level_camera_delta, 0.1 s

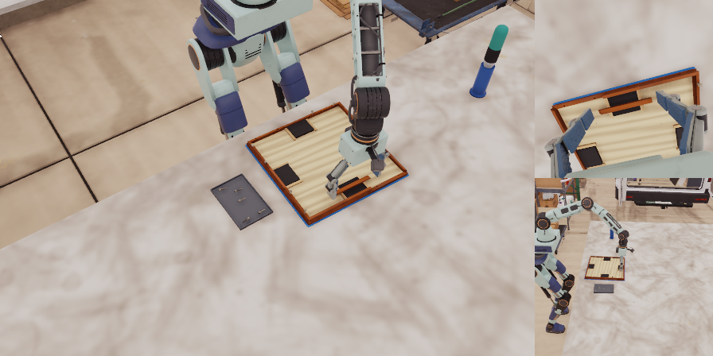R 205 1064 843, -1 100 2, -86 0 -51, 127. Base. Camera 1099, -1 78 63, 100 1 0

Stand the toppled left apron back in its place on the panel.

R500503500
